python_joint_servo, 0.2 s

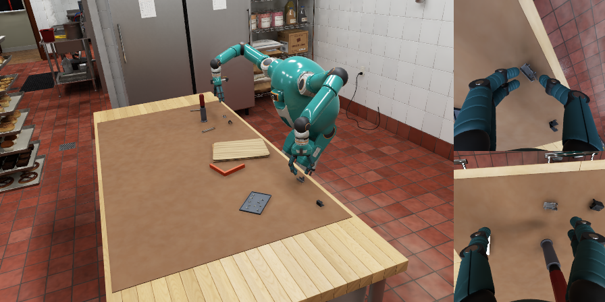R joints 88 108 -64 119 103 -80 -56, 408 -400 892, 0 0 -100, 0 100 0, 126, tips 0 -75 146, 12 74 147, -12 74 147. L joints 47 118 -60 90 -58 56 131, 355 633 811, 1 0 -100, -84 55 0, 32, tips 0 25 146, 12 -24 147, -12 -24 147. Torso joints 389. Base. Camera 1119 1900 1669, -27 -85 -45, -94 34 -7
right.servo_j([1.537, 1.891, -1.116, 2.075, 1.796, -1.400, -0.973])
right.gripper.move(0.126)
right.move_thumb(0.000, -0.075, 0.146)
right.move_index(0.012, 0.074, 0.147)
right.move_middle(-0.012, 0.074, 0.147)
left.servo_j([0.812, 2.064, -1.042, 1.563, -1.013, 0.975, 2.283])
left.gripper.move(0.032)
left.move_thumb(0.000, 0.025, 0.146)
left.move_index(0.012, -0.024, 0.147)
left.move_middle(-0.012, -0.024, 0.147)
torso.move(0.389)
base.move(0.000, 0.000, 0.000)

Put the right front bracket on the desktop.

left.servo_j([0.776, 2.057, -1.003, 1.549, -1.013, 0.982, 2.658])
left.move_thumb(0.000, 0.026, 0.146)
